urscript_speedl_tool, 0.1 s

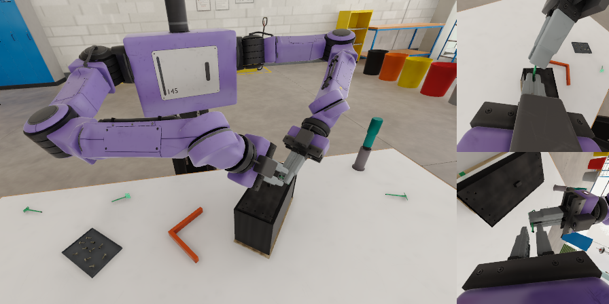R 100 307 354, 66 67 35, 42 -71 57, 18. L 126 337 382, -57 61 -54, -73 -7 68, 4. Base. Camera 1334, -2 56 83, 100 4 0

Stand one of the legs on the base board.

speedl(in_tool([-0.002, 0.003, 0.035, -0.05, -0.01, 0.00]), a=5) # right
rq_move(206) # right
speedl(in_tool([0.000, 0.000, 0.000, 0.00, 0.00, 0.00]), a=5) # left
rq_move(255) # left
set_base([0.000, 0.000, 0.00])
